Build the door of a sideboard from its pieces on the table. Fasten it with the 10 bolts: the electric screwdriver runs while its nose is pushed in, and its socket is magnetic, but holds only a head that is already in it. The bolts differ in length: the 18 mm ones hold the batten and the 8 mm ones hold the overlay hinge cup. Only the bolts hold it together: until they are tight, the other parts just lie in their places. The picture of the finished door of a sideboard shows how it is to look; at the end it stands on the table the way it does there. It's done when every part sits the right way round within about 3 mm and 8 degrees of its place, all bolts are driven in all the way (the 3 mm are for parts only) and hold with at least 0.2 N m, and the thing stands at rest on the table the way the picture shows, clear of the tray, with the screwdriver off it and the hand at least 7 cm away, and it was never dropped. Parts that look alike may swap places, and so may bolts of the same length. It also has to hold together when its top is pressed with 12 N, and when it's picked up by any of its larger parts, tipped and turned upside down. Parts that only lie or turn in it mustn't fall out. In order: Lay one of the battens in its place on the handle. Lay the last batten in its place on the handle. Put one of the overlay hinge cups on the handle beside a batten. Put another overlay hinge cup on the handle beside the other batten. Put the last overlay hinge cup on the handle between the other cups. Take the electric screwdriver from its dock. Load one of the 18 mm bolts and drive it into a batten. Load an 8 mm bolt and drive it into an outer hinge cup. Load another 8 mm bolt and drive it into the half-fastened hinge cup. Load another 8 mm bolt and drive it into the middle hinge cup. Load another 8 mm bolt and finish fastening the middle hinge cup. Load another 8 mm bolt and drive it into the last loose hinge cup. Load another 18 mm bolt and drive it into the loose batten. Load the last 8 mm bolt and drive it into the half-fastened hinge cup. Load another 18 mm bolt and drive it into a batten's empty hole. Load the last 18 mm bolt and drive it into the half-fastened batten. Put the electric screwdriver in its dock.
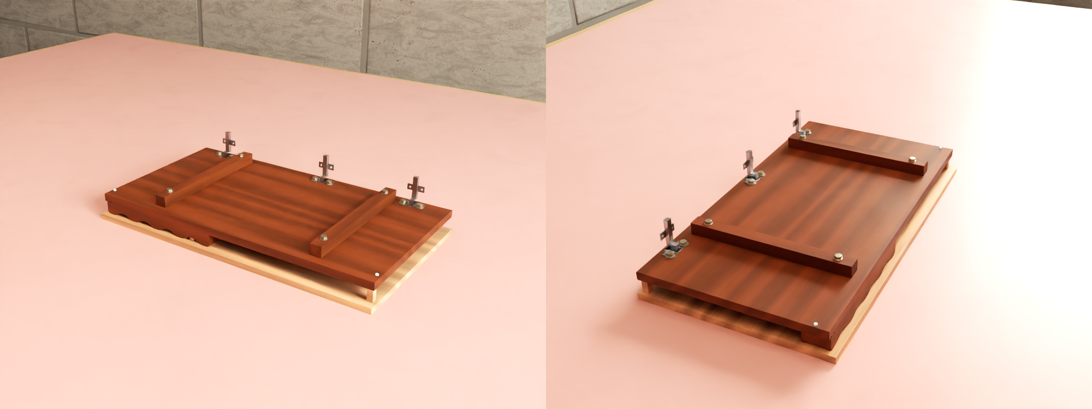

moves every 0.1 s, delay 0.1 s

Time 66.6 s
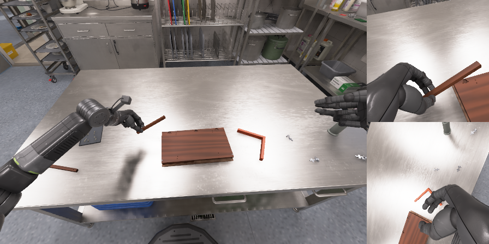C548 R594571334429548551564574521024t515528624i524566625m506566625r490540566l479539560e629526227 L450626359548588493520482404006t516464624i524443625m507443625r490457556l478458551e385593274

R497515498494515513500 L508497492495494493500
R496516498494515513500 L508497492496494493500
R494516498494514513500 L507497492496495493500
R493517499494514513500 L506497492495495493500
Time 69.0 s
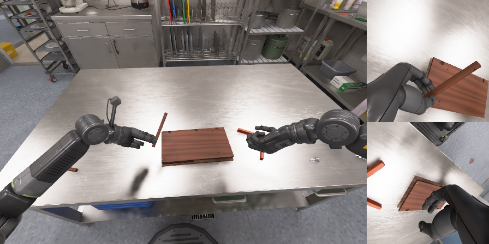C548 R561609337473548584447565446024t515528624i524566625m506567625r490540566l479539560e633562251 L466623339588548497536431437006t516464624i524443625m505443625r490457556l478458551e385602263

R462509503487512511500 L504501492494495494500
R460507503487512512500 L504501492493495494500
R460506503487511511500 L504500492493494495500
R460506502486511511500 L504501492494494495500m500506498
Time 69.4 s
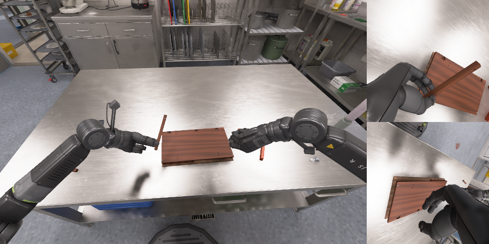C548 R546613338478558578429546446024t515528624i524566625m506567625r490540566l479539560e626582261 L468624336591541500535423446006t516464624i524443625m505443625r490457556l478458551e386604261

R460504501486511510500 L503502492494495495500
R459503500485511510500 L503502493494495495500t501487496
R457501500485511510500 L503501493494495495500
R456499501485511510500 L503502493495496496500
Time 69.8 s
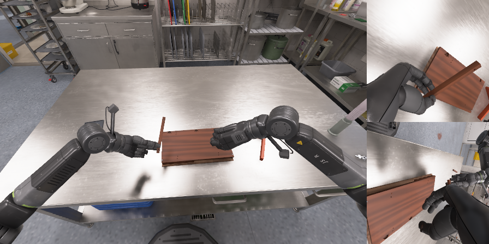C548 R530615338481570569417525451024t515528624i524566625m506567625r490540566l479539560e615595271 L470625333593535504533417456006t516464624i524443625m505443625r490457556l478458551e386606259

R454497501485511510500 L502502493495496496500
R454495500485510510500 L502503494495496496500
R453492500485510509500 L502502494495496496500
R453490499484510509500 L502502495496497497500
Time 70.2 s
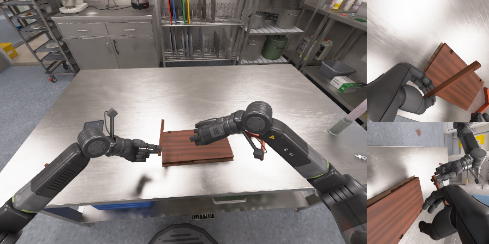C548 R510614338480582554408502462024t515528624i524566625m506567625r490540566l479539560e598604284 L471626331595530507530412464006t516464624i524443625m505443625r490457556l478458551e387608256

R452489498484510509500 L502502495496497498500
R454488498484510508500 L502502495496498498500
R456487498485509507500 L502502495497498498500
R459487498486508506500 L502501495497498498500
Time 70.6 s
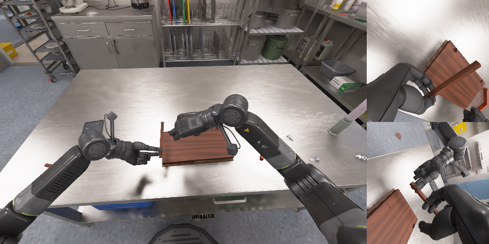C548 R494611337477589540404487474024t515528624i524566625m506567625r490540566l479539560e586607290 L472627329596528509529409470006t516464624i524443625m505443625r490457556l478458551e387608255

R464492499488507505500 L502501496498498498500
R469499501490505505500 L502501496498498498500
R477508503493503504500 L502501497
R486513504497502502500 L502500498498499499500
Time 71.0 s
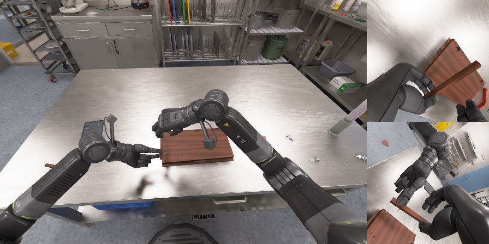C548 R480609336474593527404478485024t515528624i524566625m506567625r490540566l479539560e573608296 L473628328596525511527408473006t516464624i524443625m505443625r490457556l478458551e387609253

R493513504 L501500498
R498510502
R499505501 L501499498500499500500t500486495
R500502500 L501499499
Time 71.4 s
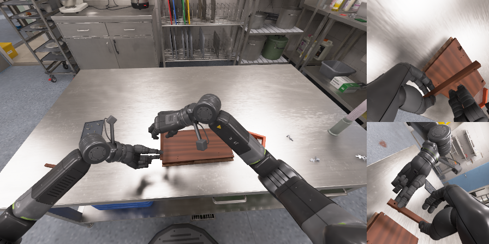C548 R477614338474593526404477487024t515528624i524566625m506567625r490540566l479539560e569610295 L473628327596525511527407475006t516464624i524443625m505443625r490457556l478458551e387609253

Lm500506497
hold
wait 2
Lt501487496
hold
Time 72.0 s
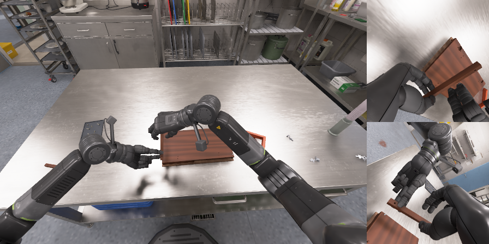C548 R477614338474593526404477487024t515528624i524566625m506567625r490540566l479539560e569610295 L473628327596525512527407475006t515464624i524443625m506443625r490457556l478458551e387609253

hold
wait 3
Lt502486495
hold
hold
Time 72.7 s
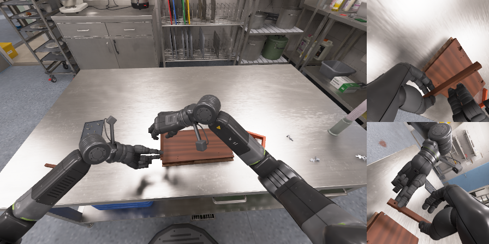C548 R477614338474593526404477487024t515528624i524566625m506567625r490540566l479539560e569610295 L473628327596525512527407475006t515464624i524443625m506443625r490457556l478458551e387609253

hold
Li498508497
hold
hold
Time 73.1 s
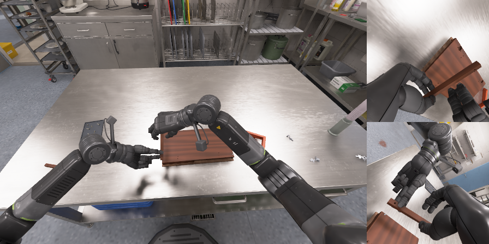C548 R477614338474593526404477487024t515528624i524566625m506567625r490540566l479539560e569610295 L473628327596525512527407475006t515464624i523443625m506443625r490457556l478458551e387609253

hold
R501500499500500501500
R501505499500499502500
R501511499500499503500
R500513500
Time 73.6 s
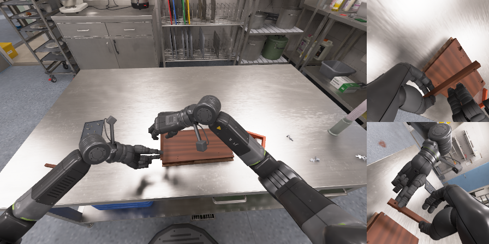C548 R477615338473593526404476486024t515528624i524566625m506567625r490540566l479539560e569611294 L473628327596525512527407475006t515464624i523443625m506443625r490457556l478458551e387609253

R499511501500500502500
R499508501
R499506500 Lt501487495
hold
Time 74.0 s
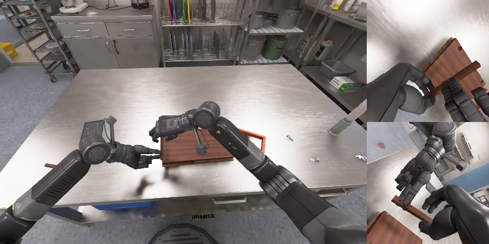C548 R476620338470592526405473486024t515528624i524566625m506567625r490540566l479539560e570613291 L473628327596525512527407475006t515464624i523443625m506443625r490457556l478458551e387609253

R500500500
hold
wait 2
Rt500506500i500495500m500495500
hold
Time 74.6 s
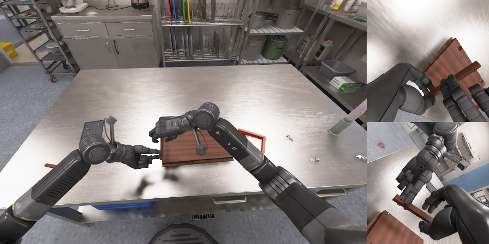C548 R476621338470592526405473486024t515528624i524566625m506567625r490540566l479539560e570613291 L473628327596525512527407475006t515464624i523443625m506443625r490457556l478458551e387609253

Ri500494500m500495500
Rt500505500i500494500m500495500
Rt500504500i500495500m500495500
Rt500501500i500499500m500499500
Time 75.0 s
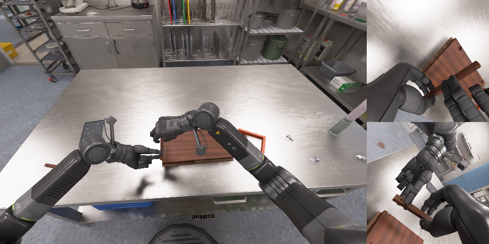C548 R476621338470592526405473486012t515534624i524560626m506561625r490540566l479539560e569613291 L473628327596525512527407475006t515464624i523443625m506443625r490457556l478458551e387609253

Rt500505498i499497499m500499499r500500499l500500499
Rt501510497i499495498m500497498r500500497l501500497
Rt501511496i499494498m500495498 Lt501487496
Rr500500497l501501497
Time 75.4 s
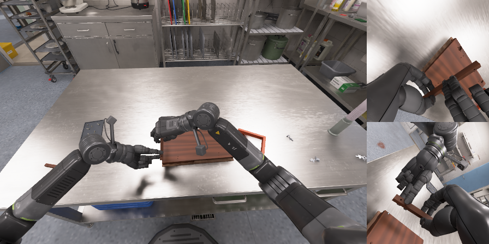C548 R476621338470592526405473486009t515535624i524559626m506559625r490540565l479539559e569613291 L473628327596525512527407475006t515464624i523443625m506443625r490457556l478458551e387609253

Rt501510497i499493498r500500497l501501497
Rm499495498
Rr500500497l500500498
Rt501511497i499494498r500500497l500500498
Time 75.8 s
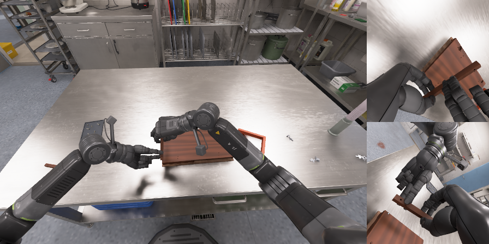C548 R476621338470592526405473486007t515536624i524558626m506558625r490540561l479540555e569613291 L473628327596525512527407475006t515464624i523443625m506443625r490457556l478458551e387609253

Rl500500498
Rr500501498l500501498 Lt500489497i499506498m500505498
Lt500496499i500502499m500502499
Rr499501498l500501499 Lt500501500i500499500m500499500
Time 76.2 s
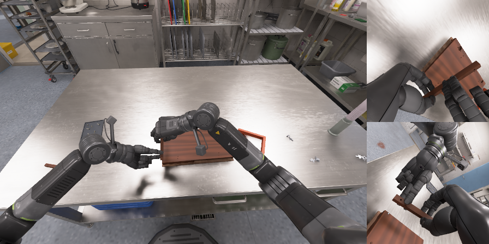C548 R476621338470592526405473486007t515536624i524558626m506558625r490540558l479540552e569613291 L473628327596525512527407475006t515464624i523443625m506443625r490457556l478458551e387609253

Rr499501499l500501499 Lt500501500i500499500
Lt500502500i500498500m500498500
Rr500502499 Lt500502500i500498500m500498500
Lt500505500i500495500m500494500r500500501l500500501
Lt500506500i500493500m500492500r500503503l500501503
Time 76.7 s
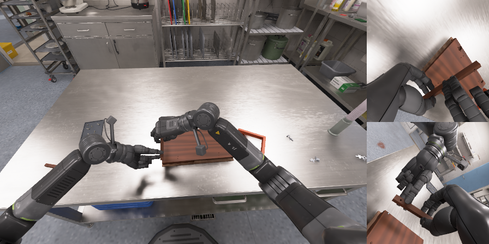C548 R476621338470592526405473486007t515536624i524558626m506558625r490542556l478542551e570613291 L473628327596525512527407475014t515468624i523439625m506440625r490457556l478458551e387609253

Li500494500r500502506l501503504
Lt500503500r500501505l500501504
Li500498500r500500503l500501502
Lr500500502l500500502
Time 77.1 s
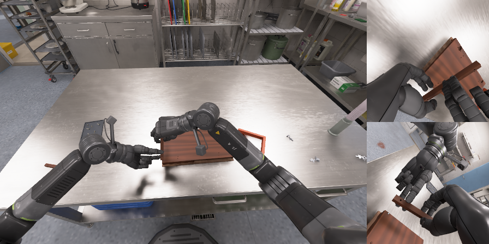C548 R476621338470592526405473486007t515536624i524558626m506558625r490543556l478542551e570613291 L473628327596525512527407475024t515473624i523434625m506433625r490459562l478460555e387609253

Lr500500502
Lt500501500r500500502l501500502
Lr500500502
Lr500500502l500500502
Ll500500502
Lr500501501
Rm500496499
hold
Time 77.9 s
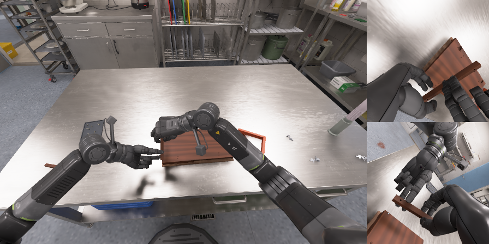C548 R476621338470592526405473486007t515536624i524558626m506558625r490543556l478542551e570613291 L473628327596525512527407475026t515474624i523433625m506433625r490459565l478461559e387609253

hold
hold
hold
hold
hold
Rm500495498
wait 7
L498498499
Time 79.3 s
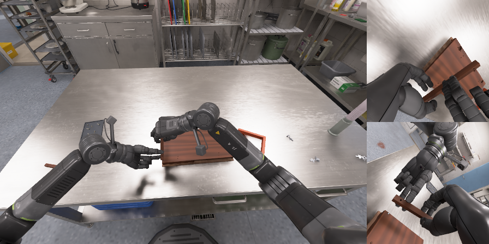C548 R476621338470592526405473486007t515536624i524558626m506558625r490543556l478542551e569613291 L473628327596525512527407475026t515474624i523433625m506433625r490460566l479461559e387609253

L493497499
L484495498
L474492498
L465488499
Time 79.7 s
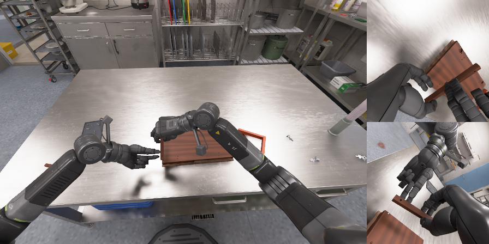C548 R476621338470592526405473486007t515536624i524558626m506558625r490543556l478542551e569613291 L469627327596525512527407475026t515474624i523433625m506433625r490460566l479461559e385608251

L458485501
R502497500 L455483503
R504493504498500498500 L456483504
R507489508496500495500 L461484504
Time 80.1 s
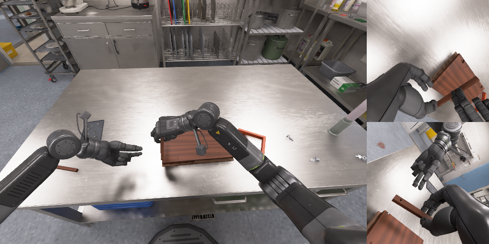C548 R476620339470592525405473486007t515536624i524558626m506558625r490543556l478542551e570613291 L452622327596525512527407475026t515474624i523433625m506433625r490460566l479461559e377600246

R511486513494500493500 L465486503
R515488516492500491500 L471488503
R519496518489500490500 L477490502
R520509516487500489500 L482492502
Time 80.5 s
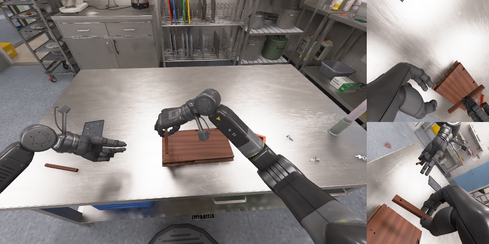C548 R481616344480596517402482488007t515536624i524558626m506558625r490543556l478542551e569607298 L439617329596525512527407475026t515474624i523433625m506433625r490460566l479461559e372593242

R520524512487500490500 L488494502
R516531508490499493500 L493496501
R512533506493499495500
R508529503496500497500
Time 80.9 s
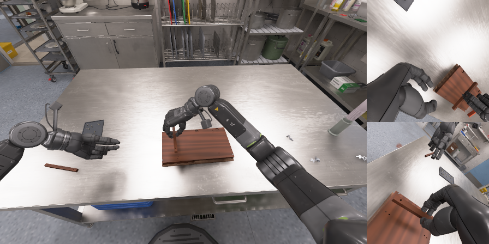C548 R488626348492600501401492489007t515536624i524558626m506558625r490543556l478542551e567603302 L434615329596525512527407475026t515474624i523433625m506433625r490460566l479461559e370590241

R504524501498500498500
R501519500
R500513499
R501508499
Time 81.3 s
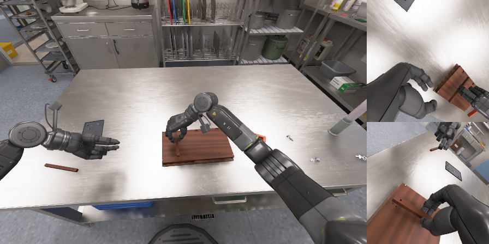C548 R489635348494600498401494489007t515536624i524558626m506558625r490543556l478542551e566604301 L434615329596525512527407475026t515474624i523433625m506433625r490460566l479461559e370590241

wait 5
R501499499
hold
hold
hold
Rm500495497
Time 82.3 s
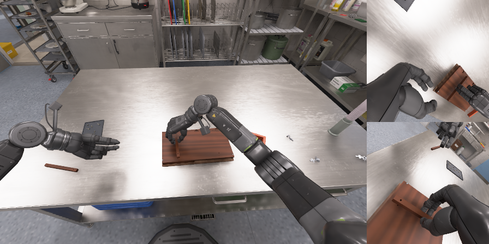C548 R489637348494600499401494489007t515536624i524558626m506558625r490543556l478542551e566605300 L434615329596525512527407475026t515474624i523433625m506433625r490460566l479461559e370590241

hold
hold
Rt502511496
hold
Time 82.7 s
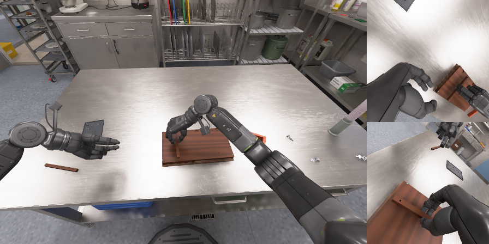C548 R489637348494600499401494489007t515536624i524558626m507558625r490543556l478542551e566605300 L434615329596525512527407475026t515474624i523433625m506433625r490460566l479461559e370590241

hold
hold
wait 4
Rm499496499
hold
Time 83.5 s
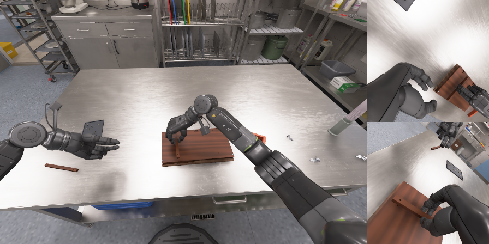C548 R489637348494600499401494489007t516536624i524558626m507558625r490543556l478542551e566605300 L434615329596525512527407475026t515474624i523433625m506433625r490460566l479461559e370590241

hold
Rm500495498
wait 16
Rt501510497
hold
hold
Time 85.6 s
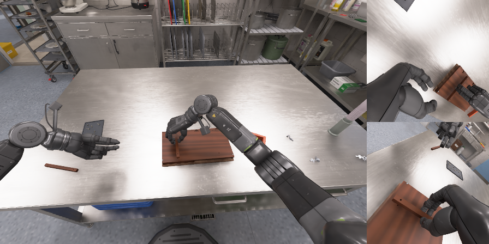C548 R489637348494600499401494489007t516536624i524558626m507558625r490543556l478542551e566605300 L434615329596525512527407475026t515474624i523433625m506433625r490460566l479461559e370590241

hold
R501500500
R502502500500501499500
R502504500500502498500
R502505500500502498500
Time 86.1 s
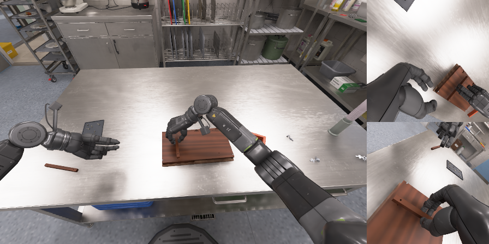C548 R489637349494600499401494490007t516536624i524558626m507558625r490543556l478542551e566605300 L434615329596525512527407475026t515474624i523433625m506433625r490460566l479461559e370590241

R502505501500502498500
R502505500
R501504500
R501503499
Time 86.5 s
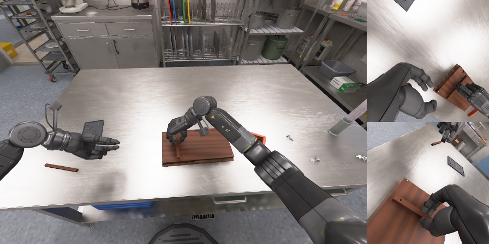C548 R490639349497600499400497492007t516536624i524558626m507558625r490543556l478542551e566605300 L434615329596525512527407475026t515474624i523433625m506433625r490460566l479461559e370590241

R501499499
R501498499
hold
Rt501511497
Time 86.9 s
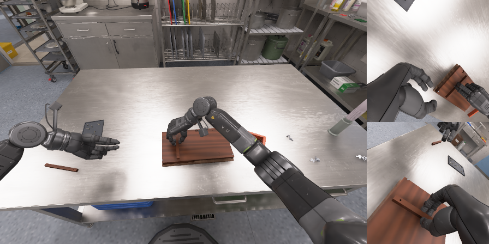C548 R490640349497600499400497492007t516535624i524558626m507558625r490543556l478542551e566605300 L434615329596525512527407475026t515474624i523433625m506433625r490460566l479461559e370590241

hold
hold
hold
hold
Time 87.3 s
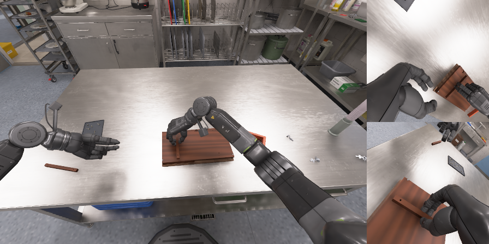C548 R490640349497600499400497492007t515535624i524558626m507558625r490543556l478542551e566605300 L434615329596525512527407475026t515474624i523433625m506433625r490460566l479461559e370590241

hold
hold
hold
hold
hold
hold
hold
hold
hold
hold
hold
Rm499496498
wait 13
Ri499494498
hold
hold
hold
Rm500497499
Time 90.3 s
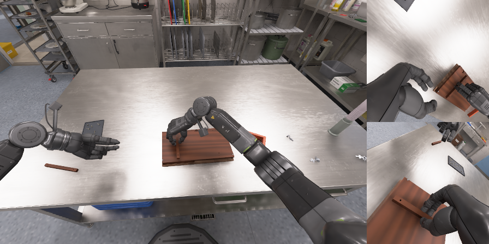C548 R490640349497600499400497492007t515535624i524558626m506558625r490543556l478542551e566605300 L434615329596525512527407475026t515474624i523433625m506433625r490460566l479461559e370590241

hold
hold
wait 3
R501500500
hold
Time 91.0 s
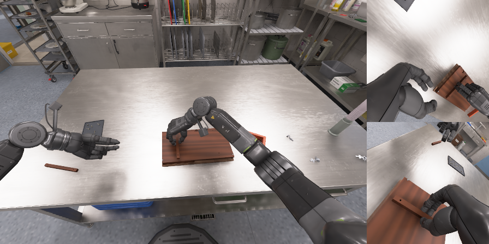C548 R490640349497600499400497492007t515536624i524558626m506558625r490543556l478542551e566605300 L434615329596525512527407475026t515474624i523433625m506433625r490460566l479461559e370590241

R500501500
R500500499500499500500i498493497
R500500499
hold
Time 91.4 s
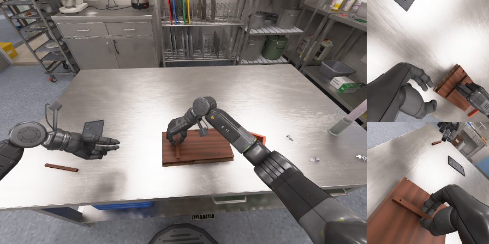C548 R490640349497600499400497492007t515536624i524558625m506558625r490543556l478542551e566605300 L434615329596525512527407475026t515474624i523433625m506433625r490460566l479461559e370590241

R499500499500499500500
Ri499494498
hold
hold
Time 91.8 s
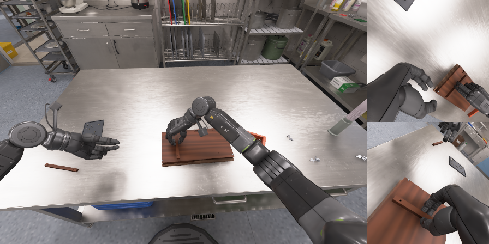C548 R489640349497600498400497491007t515536624i523558625m506558625r490543556l478542551e565605300 L434615329596525512527407475026t515474624i523433625m506433625r490460566l479461559e370590241

R500500500500499500500
Rt501511496
R501500500
hold
hold
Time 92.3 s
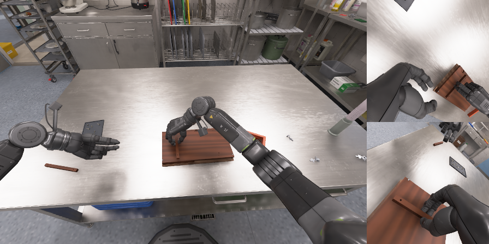C548 R489640349498600498401497490007t515536624i523558625m506558625r490543556l478542551e565605300 L434615329596525512527407475026t515474624i523433625m506433625r490460566l479461559e370590241

R502500499
Rt500511497
hold
hold
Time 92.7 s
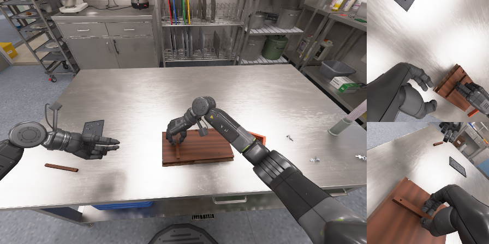C548 R489640349497600498401497490007t515536624i523558625m506558625r490543556l478542551e565605300 L434615329596525512527407475026t515474624i523433625m506433625r490460566l479461559e370590241

hold
R501500500e509491505
hold
hold
Rm500496498
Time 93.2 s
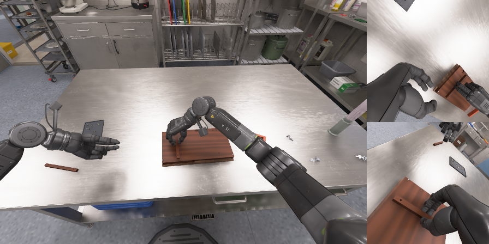C548 R489640349498600498401497490007t515536624i523558625m506558625r490543556l478542551e567603302 L434615329596525512527407475026t515474624i523433625m506433625r490460566l479461559e370590241

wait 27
Rm500496499
hold
hold
hold
Rt501509497i499495498m500497498
Rt500503499i500498499m500499499
Rt500499500i500501500m500501500
Ri500501500m500501500
Rt500498500i500502500m500502500
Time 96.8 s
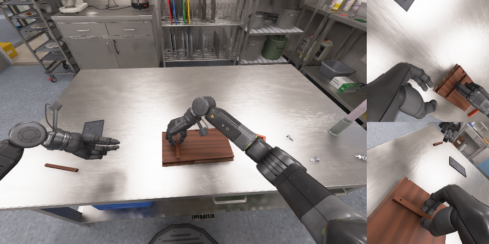C548 R489640349498600498401497490009t515535624i524559625m506559625r490543556l478542551e568603302 L434615329596525512527407475026t515474624i523433625m506433625r490460566l479461559e370590241

Rt500497500i500502500m500502500
Rt500494500i500505500m500505500r500500501l500500501
Rt500492500r500500503
Rt500491500r500499504l501498505
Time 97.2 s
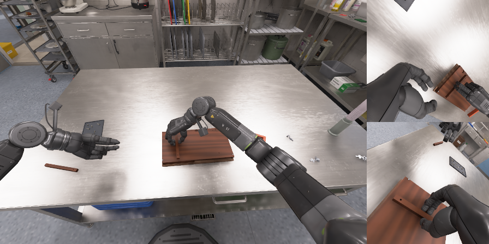C548 R489640349498600498401497490015t515533624i524563625m506563625r490543556l478542552e568603302 L434615329596525512527407475026t515474624i523433625m506433625r490460566l479461559e370590241

Rt500493501r500499505l501497506
Ri500501500r500499505l500498506
Rr500499505
Rr500499504l500500502
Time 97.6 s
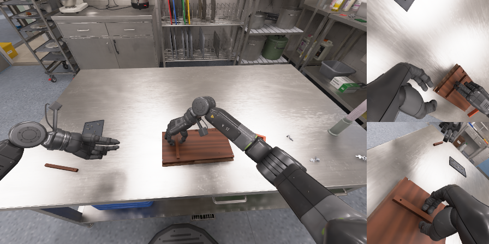C548 R489640349498600498401497490023t515527624i524565625m506565625r490541563l479539558e568603302 L434615329596525512527407475026t515474624i523433625m506433625r490460566l479461559e370590241

hold
Rt500498501
hold
Rt500499501
hold
hold
Rt500499500
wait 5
Rt500500499
hold
hold
